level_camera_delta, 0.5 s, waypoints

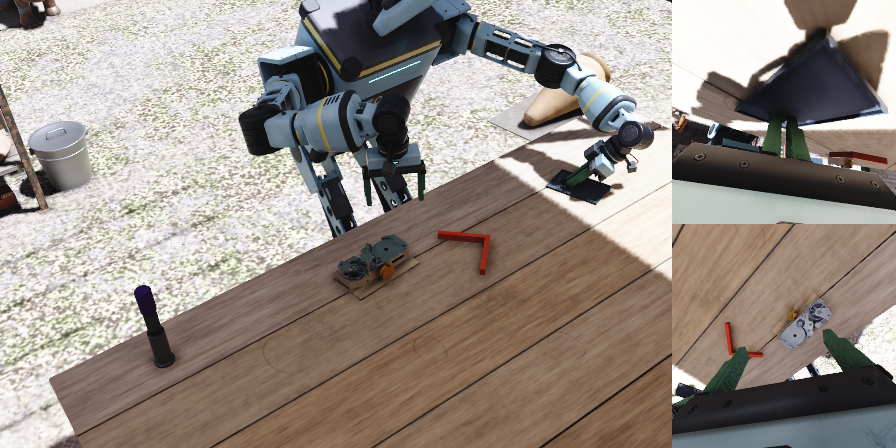R 47 1021 1380, 0 100 0, -100 0 -7, 104. L 544 1269 1737, -67 73 14, -21 0 -98, 8. Base. Camera 1288, -5 62 78, 100 8 0

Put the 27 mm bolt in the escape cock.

R500500500 L500461500500500500492
